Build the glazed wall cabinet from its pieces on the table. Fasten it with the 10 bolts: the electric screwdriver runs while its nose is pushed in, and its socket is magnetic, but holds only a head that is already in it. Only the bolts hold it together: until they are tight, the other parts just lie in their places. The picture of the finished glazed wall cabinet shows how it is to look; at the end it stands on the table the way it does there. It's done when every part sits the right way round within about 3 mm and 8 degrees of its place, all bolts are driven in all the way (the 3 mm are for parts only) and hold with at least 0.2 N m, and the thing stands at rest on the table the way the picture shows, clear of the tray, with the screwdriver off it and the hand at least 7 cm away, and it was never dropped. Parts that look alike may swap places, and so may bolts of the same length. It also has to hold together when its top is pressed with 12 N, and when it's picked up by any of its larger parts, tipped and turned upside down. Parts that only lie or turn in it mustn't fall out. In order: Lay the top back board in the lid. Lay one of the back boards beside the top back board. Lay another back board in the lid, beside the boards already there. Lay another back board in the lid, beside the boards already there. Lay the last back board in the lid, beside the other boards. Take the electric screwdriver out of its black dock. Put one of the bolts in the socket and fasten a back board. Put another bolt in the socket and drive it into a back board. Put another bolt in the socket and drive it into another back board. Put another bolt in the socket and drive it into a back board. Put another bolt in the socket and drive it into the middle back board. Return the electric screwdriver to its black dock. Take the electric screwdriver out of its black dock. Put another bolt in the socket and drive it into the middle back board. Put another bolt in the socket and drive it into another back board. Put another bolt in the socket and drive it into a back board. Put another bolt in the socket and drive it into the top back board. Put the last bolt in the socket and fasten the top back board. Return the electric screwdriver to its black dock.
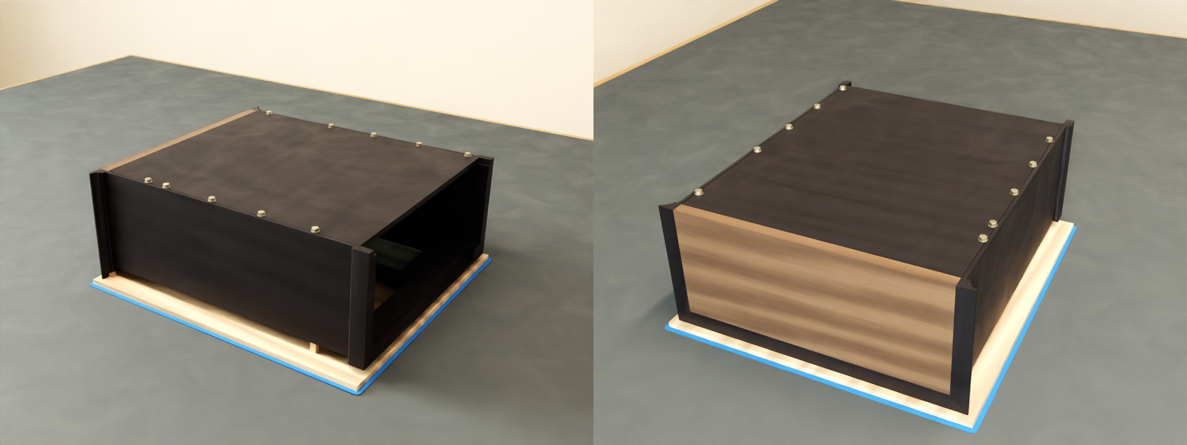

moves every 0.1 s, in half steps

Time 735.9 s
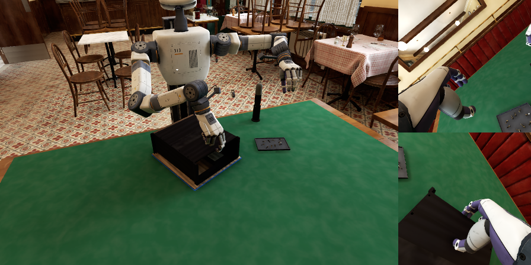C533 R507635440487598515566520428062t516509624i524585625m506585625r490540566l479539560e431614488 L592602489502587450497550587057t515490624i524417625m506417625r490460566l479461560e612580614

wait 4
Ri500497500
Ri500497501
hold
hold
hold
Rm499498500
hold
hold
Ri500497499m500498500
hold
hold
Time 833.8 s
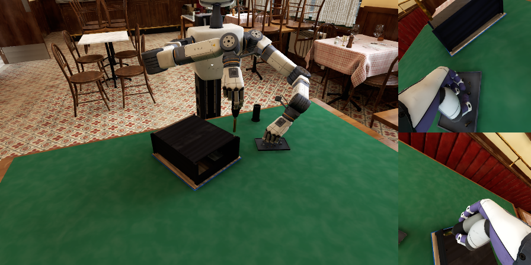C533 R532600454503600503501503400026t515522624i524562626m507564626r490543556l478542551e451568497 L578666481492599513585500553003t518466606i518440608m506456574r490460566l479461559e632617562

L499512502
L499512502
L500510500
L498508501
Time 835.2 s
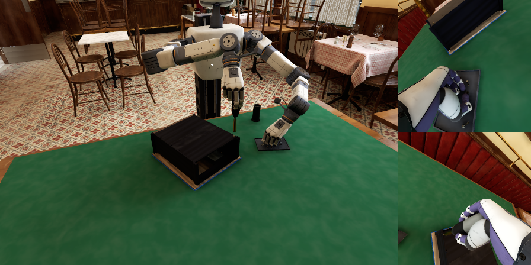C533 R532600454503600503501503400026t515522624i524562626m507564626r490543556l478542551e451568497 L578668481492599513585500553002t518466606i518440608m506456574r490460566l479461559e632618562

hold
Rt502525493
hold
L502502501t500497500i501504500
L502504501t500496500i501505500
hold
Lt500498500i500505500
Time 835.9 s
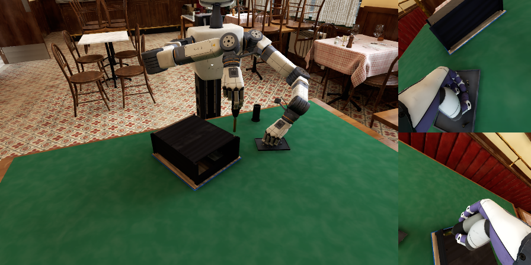C533 R532600454503600503501503400026t515522624i524562626m507564626r490543556l478542551e451568497 L578669481492599513585500553000t518462606i519445608m506456574r490460566l479461559e632618562

Li500504500
Lt500499500
Lt500502500i500500501
Lt500499499i500502499m500500499r500500499
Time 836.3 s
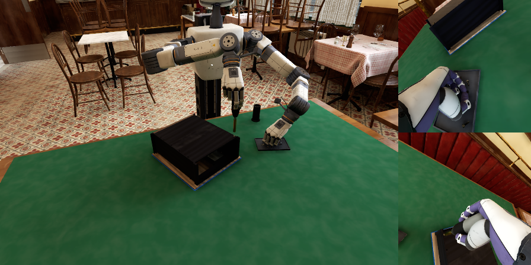C533 R532600454503600503501503400026t515522624i524562626m507564626r490543556l478542551e451568497 L578669481492599513585500553000t518462606i519448608m506456574r490460566l479461559e632618562

Lt500498498i500503498m500500497r500500497l500500497
Lt500496499
Lt500497499m500500497r500500497
Lm500500497r500500497l501499498
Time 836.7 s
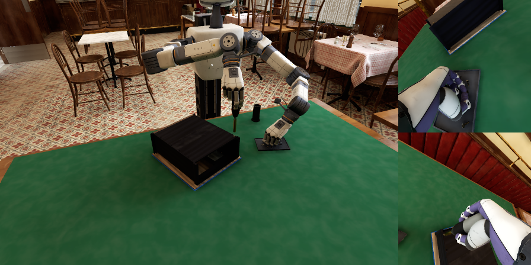C533 R532600454503600503501503400026t515522624i524562626m507564626r490543556l478542551e451568497 L578669481492599513585500553000t518461605i519448607m506456571r490460563l479461556e632618562

Lm500500497l501499498
Lm500500497r500500497l500499498
Lm500500497r500500497l500500498
Lm500500497r500499498l500500498
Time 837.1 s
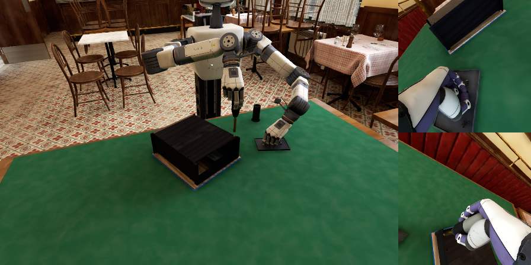C533 R532600454503600503501503400026t515522624i524562626m507564626r490543556l478542551e451568497 L578669481492599513585500553000t518461605i519448607m507456567r490460560l479460554e632618562

Lr500499498l500499498
Rt501525492 Lm500499498
L500496500r499499499
L500482500502498501500
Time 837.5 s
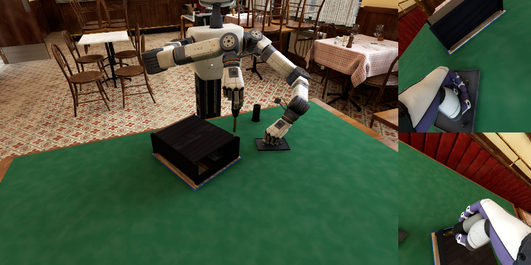C533 R532600454503600503501503400026t515522624i524562626m507564626r490543556l478542551e451568497 L578668481492599513585500553000t518461605i519448607m507455564r490458558l479459552e632618562

Rt501525493 L501468498506496502500
L501464496515488505500
R505496504501500496500 L504470493524480510500
R520496508504502489500 L507476492528476511500
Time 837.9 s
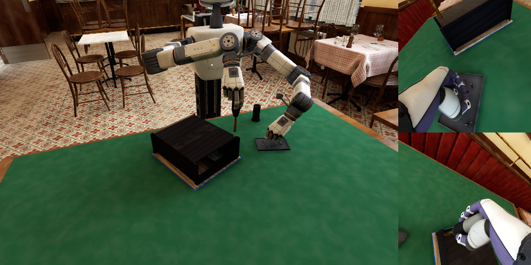C533 R533600454504600504501503400026t514522624i524562626m507564626r490543556l478542551e451569497 L579662481486596523579497561000t518461605i519448607m507455564r490458557l479459552e632616560

R538496514508502480500 L508480494529476513500
R550494520511502472500 L508480494529476515500
R556494523512502468500 L509482492529476515500
R555496525511502466500 L509482492526476516500
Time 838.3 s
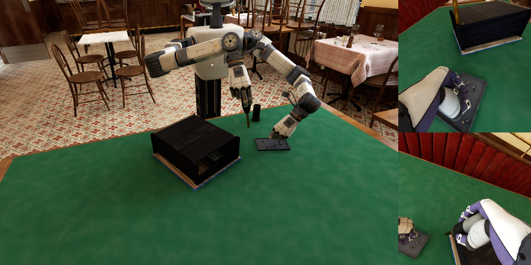C533 R543599458523597510500510401026t514522624i524562626m507564626r490543556l478542551e453572496 L580658480471588538569491572000t518461605i519448607m507455564r490458557l479459552e630615557

R555496525511504466500t502525493 L508482494526476518500
R556494523511504466500e507522498 L509484497526476518500
R558494524511502466500 L509484497525476520500
R558496524511502466500 L510484495523476520500
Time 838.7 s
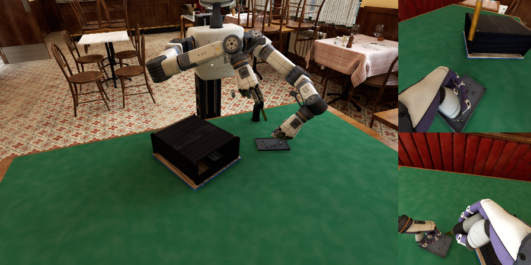C533 R556598463546587516502518402026t514522624i524561626m507564626r490543556l478542551e455577496 L581654479453575546557486581000t518461605i519448607m507455564r490458557l479459552e629615556

R552502522509502469500 L510486495523476522500
R541508517506502479500 L510484495520476523500
R528514511 L511484497520476525500
R515510507501500496500 L513482498520476525500
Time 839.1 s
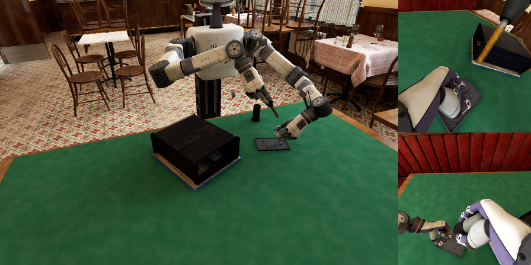C533 R564600466556580519503521402026t514522624i524561626m507564626r490543556l478542551e457582496 L582650478434559546546482587000t518461605i519448607m507455564r490458557l479459552e629616557

L513484500520476525500e511508518
Rm499486494 L511484499517474526500
Ri498490497 L507484498517476528500
L508484500516476530500i501503499
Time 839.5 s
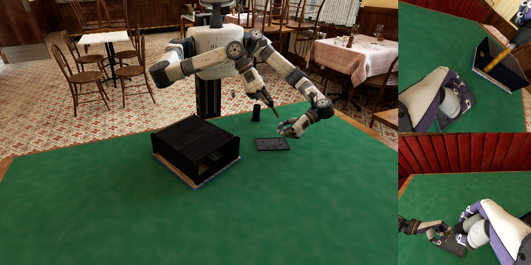C533 R564600466557580519503521402026t514522624i524562626m506564626r490543556l478542551e457583496 L584646477417540540534479592000t518461605i519448607m507455564r490458557l479459552e631619561

L508482500514476529500
L508484500512476529500
L506484500510476528500t500497499i500504498
L506486502510476530500
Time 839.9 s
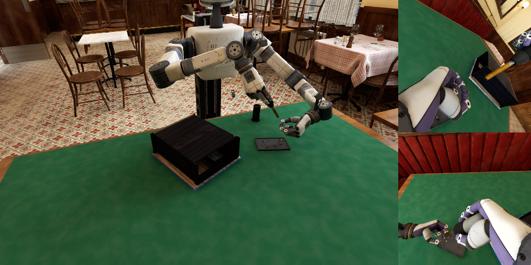C533 R564600466557580519503521402026t514522624i524562626m506564626r490543556l478542551e457583496 L585642477406519527523477595000t517461606i519449608m507455564r490458557l479459552e632624568

L504486501509476532500
L504486501507476531500t501496498
L504482499505476531500
L502480499505476531500
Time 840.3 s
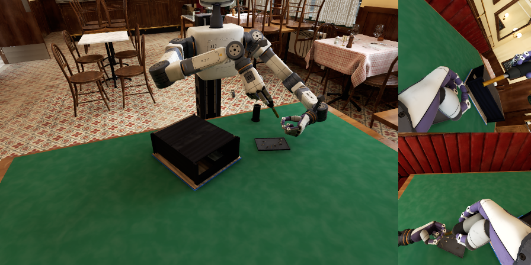C533 R564600466557580519503521402026t514522624i524562626m506564626r490543556l478542551e457583496 L586638476401497512512476596000t517461606i519449608m507455564r490458557l479459552e632630575

L499476498504478526500e500522534
L489470496501486517500
L482470497
L484480497
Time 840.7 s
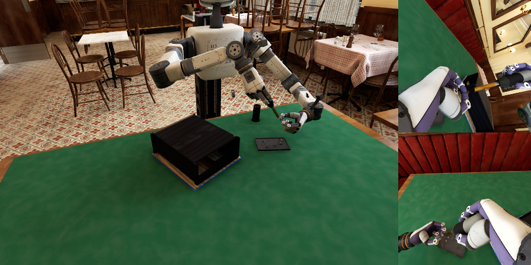C533 R564600466557580519503521402026t514522624i524562626m506564626r490543556l478542551e457583496 L583632475401487503506476597000t518461606i519449608m507455564r490458557l479459552e632633580

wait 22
Ri498489496
hold
hold
hold
hold
hold
hold
hold
hold
hold
hold
hold
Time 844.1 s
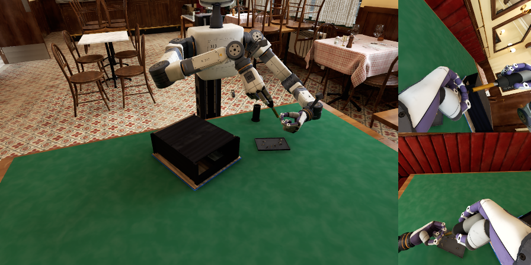C533 R564600466557580519503521402026t514522624i524561626m506564626r490543556l478542551e457583496 L583632475401487503506476597000t518461606i519449608m507455564r490458557l479459552e632633580

L497498497503498505500
R500498500502502501500 L491498495503496509500
L487498494503496511500
R499496502 L487496496502496513500
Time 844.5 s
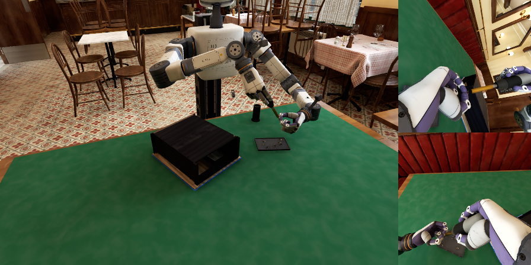C533 R564600466557580519502522403026t514522624i524561626m506564626r490543556l478542551e458583496 L581632474402481501506475597000t518461606i519449608m507455564r490458557l479459552e631634580

R499496502 L490496497503496509500
L494496500
L496494501
hold
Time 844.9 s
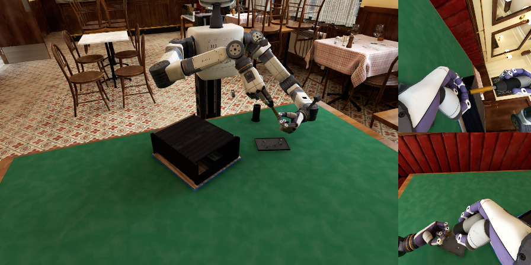C533 R564600467557580519502522403026t514522624i524561626m506564626r490543556l478542551e458582496 L580631474402478499505473596000t518461606i519449608m507455564r490458557l479459552e630636580

L496496499
hold
hold
L498498501
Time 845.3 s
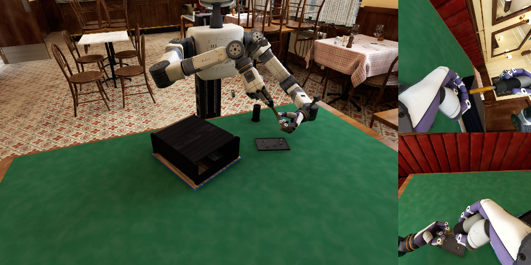C533 R564600466557580519502522402026t514522624i524561626m506564626r490543556l478542551e458582496 L580630473402478499505473596000t518461606i519449608m507455564r490458557l479459552e630636580

L498498501499500498500
L500498500498502493500
L502498499499504483500t501496498
L502498501499506475500
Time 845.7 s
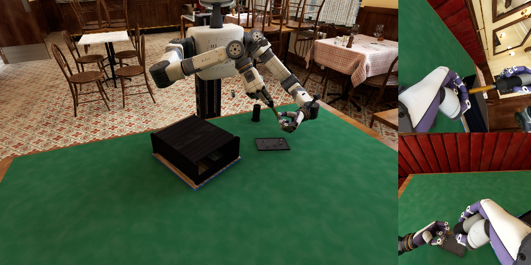C533 R564600466557580519502522402026t514522624i524561626m506564626r490543556l478542551e458582496 L580630473401486501505474596000t518461606i519449608m507455564r490458557l479459552e631634579

L502498501499508470500
L502496501499508468500
L502496499498508466500
L501494498498508464500e526454483
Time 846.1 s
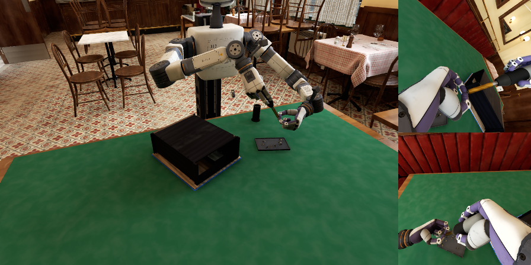C533 R564600466557580519502522402026t514522624i524561626m506564626r490543556l478542551e458582496 L580631473400505506504474596000t518461606i519449608m507455564r490458557l479459552e636627577

L502494499498508466500
R500498500502502501500 L502494499499506470500
R500498500506508502500 L502496501496502474500
R498498499510514503500 L502494501494498477500
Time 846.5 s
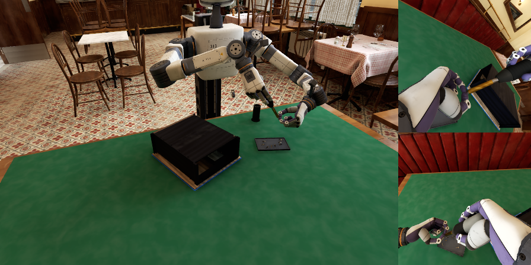C533 R564600466557580519498524403026t514522624i524561626m506564626r490543556l478542551e458582495 L581631473404528509502475597000t518461606i519449608m507455564r490458557l479459552e640620574

R499498502504506501500 L502496501498500487500
R499498502494490498500 L500498500502506499500
R500500500487480496500e480504502 L498502499506508506500
R500500500487480496500 L498500499507508511500e492500485
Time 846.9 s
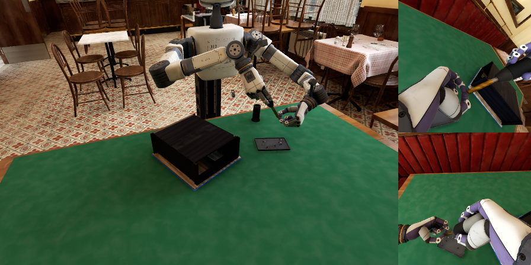C533 R564600466557580519505520402026t514522624i524561626m506564626r490543556l478542551e457582496 L581631473405528513505473596000t518461606i519449608m507455564r490458557l479459552e640618573

R499498502494492498500 L500500500504504507500
R499496502504504501500 L499496502499498504500
R499500502506508502500 Li501503498
L500498500498498499500
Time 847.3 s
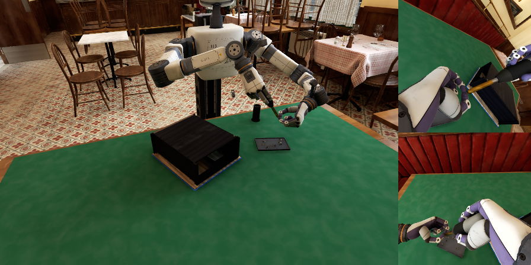C533 R564600467557580519504521402026t514522624i524561626m506564626r490543556l478542551e457582496 L581630474404526513505473596000t518461606i519449608m507455564r490458557l479459552e640618573

hold
Rt503525493
hold
L499498502
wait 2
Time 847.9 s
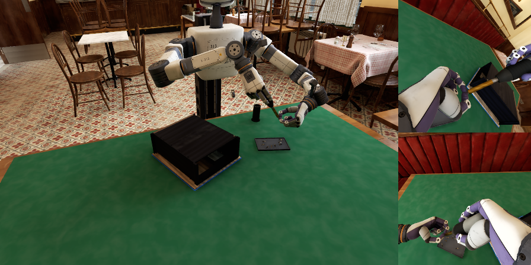C533 R564600466557580519504521402026t514522624i524561626m506564626r490543556l478542551e457582496 L581631474404526512505473596000t518461606i520449608m507455564r490458557l479459552e640618573

L500500500
Lt501497499i500502499m500501501l500500501
L502502501m500501502r500500501l500501501
L504506501t501498499r500500502l500501502
L506506502m500500502
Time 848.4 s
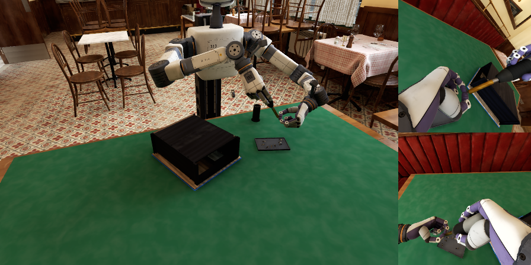C533 R564600466557580520504521402026t514522624i524561626m506564626r490543556l478542551e457582496 L581631474404526512505473596000t518461606i519449608m507456566r490458559l478459554e640619573

hold
Lm500500502r500500501l501500501
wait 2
Lr500500501
hold
Lt500498499m500500501
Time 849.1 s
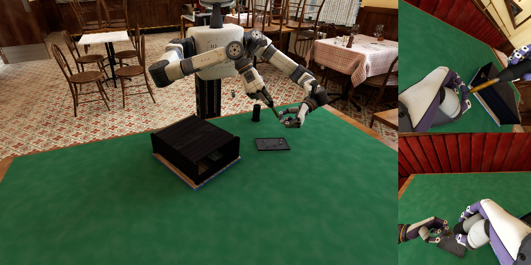C533 R564600466557580519504521402026t514522624i524561626m506564626r490543556l478542551e457582496 L582631474404526512505473596000t518461606i519449608m507456568r490458561l479460555e640619573

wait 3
Ll500501501
hold
hold
L500502500
L502504501
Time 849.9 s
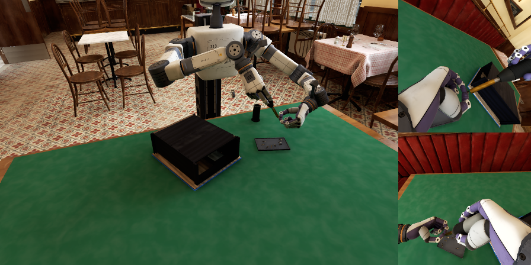C533 R564600466557580519504521402026t514522624i524561626m506564626r490543556l478542551e457582496 L582632474404526512505473596000t518461606i519449608m507456569r490458561l479461556e640619573

L504508501
L505510504
L507512504
hold
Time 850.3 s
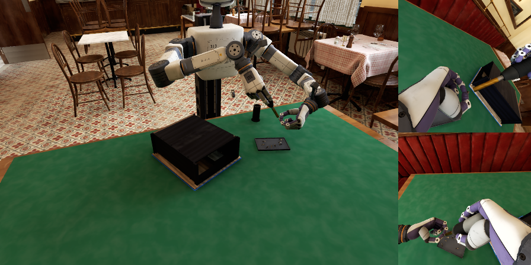C533 R564600466557580519504521402026t514522624i524561626m506564626r490543556l478542551e457582496 L583634474404526512505473596000t518461606i519449608m507456569r490458561l479461556e640620574

L502504501
hold
hold
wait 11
Lt500496498i500503498m500500499r500500499l500499499
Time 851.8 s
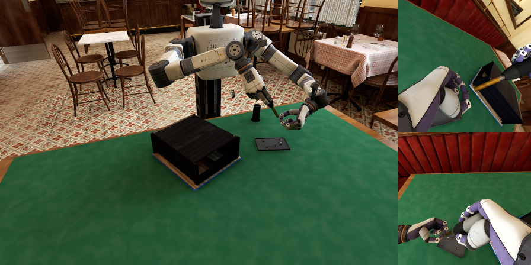C533 R564600466557580519504521402026t514522624i524561626m506564626r490543556l478542551e457582496 L583634474404526512505473596000t518461606i519449608m507456569r490458561l479461556e640620574

Lm500500498r500500498l500499498
Li501504498m500500497r500499497
Ll500499498
Lm500499498
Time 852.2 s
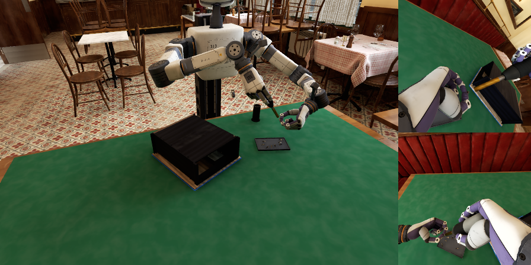C533 R564600466557580519504521402026t514522624i524561626m506564626r490543556l478542551e457582496 L583634474404526512505473596000t518461606i519449608m507456567r490458559l478460554e640620574

Lr500500499
hold
Lm500500499l501500499
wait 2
Rm500486493
L499498502500496508500
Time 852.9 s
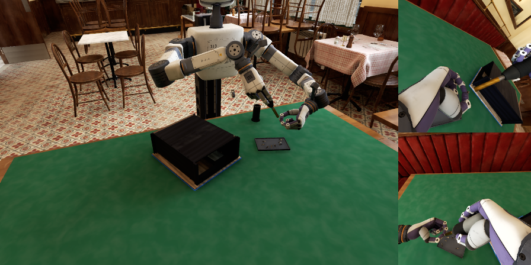C533 R564600466557580519504521402026t514522624i524561626m506564626r490543556l478542551e457582496 L583634474404526512505473596000t518461606i520449608m507455564r490458558l479459552e640620574

R500498500500502500500 L501498502500494519500
L501498504500494527500
R499496502 L499498504499494531500
R499496502 L499498504500492534500
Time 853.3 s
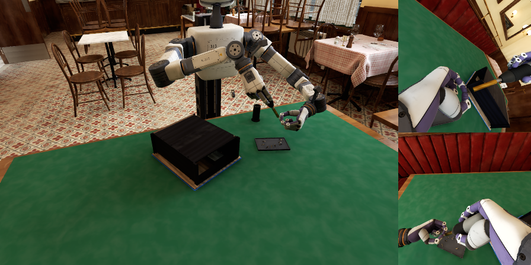C533 R564600466557580519503521402026t514522624i524561626m506564626r490543556l478542551e457582496 L583633474401510509506474596000t518461606i520449608m507455564r490458558l479459552e638625577

R499496502501502498500 L501498504500492534500
R499496502 L501496502499492529500
L499496502499494525500
Ri498490497 L499498502499496516500
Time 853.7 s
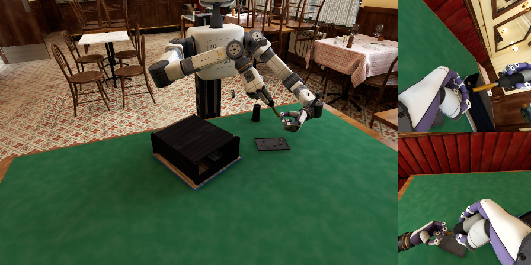C533 R564600467558580519502521402026t514522624i524561626m506564626r490543556l478542551e457582496 L583632475401490503506476597000t518461606i520449608m507455564r490458558l479459552e634632580

hold
hold
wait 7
Rm500486494
hold
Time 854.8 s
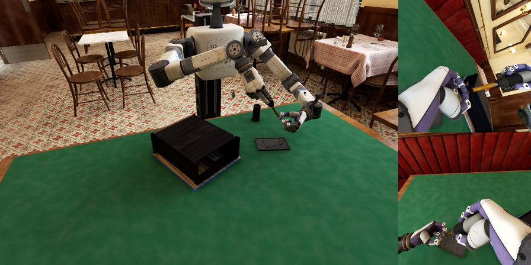C533 R564600467558580519502521402026t514522624i524561626m507564626r490543556l478542551e457582496 L583632475401487503506476597000t518461606i520449608m507455564r490458558l479459552e633633580

hold
Li500503498
hold
hold
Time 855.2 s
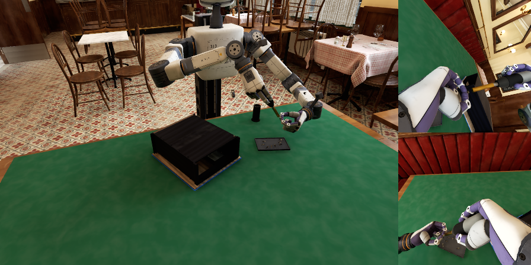C533 R564600467558580519502521402026t514522624i524561626m507564626r490543556l478542551e457582496 L583632475401487503506476597000t518461606i519449608m507455564r490458558l479459552e633633580

hold
hold
hold
hold
hold
Lt501495497
hold
hold
hold
hold
hold
hold
Rt503525493
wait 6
Rt504526493
L498498499
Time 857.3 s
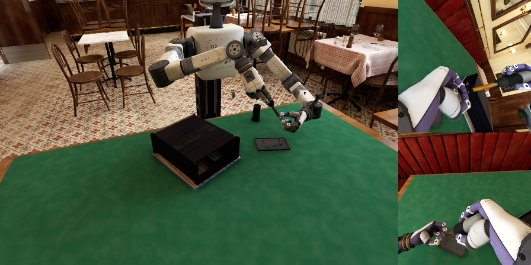C533 R564600467558580519502521402026t515522624i524562626m507564626r490543556l478542551e457582496 L583632475401487503506476597000t518461606i519449608m507455564r490458558l479459552e633633580

R500496500496494499500 L497498497503502503500
R500496500492490498500 L493498496506504508500
R500498500490486497500t502525492i498489496 L493498496507504511500
R499498502492488498500 L492496498505504510500
